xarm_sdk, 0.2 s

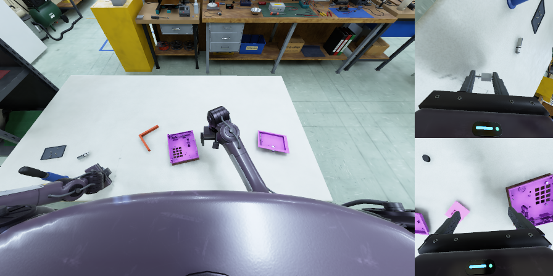R 442 -37 142, 0 0 -100, 0 100 0, 110. L 321 539 43, 41 46 -79, 64 47 61, 38. Base. Head 0 60. Camera 121 3 755, 50 0 -87, 0 -100 0
right.set_servo_cartesian([441.8, -37.5, 141.5, -179.9, -0.2, -179.9])
right.set_gripper_position(850)
left.set_servo_cartesian([320.8, 539.2, 43.4, 142.4, -5.6, 130.6])
left.set_gripper_position(296)
base.move(0.0, 0.0, 0.0)
head.move(0.0, 60.0)

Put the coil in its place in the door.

right.set_servo_cartesian([441.8, -37.4, 141.4, -179.9, -0.2, -179.9])
left.set_servo_cartesian([321.9, 538.1, 43.7, 140.8, -20.7, 118.7])
left.set_gripper_position(258)
head.move(0.0, 60.1)
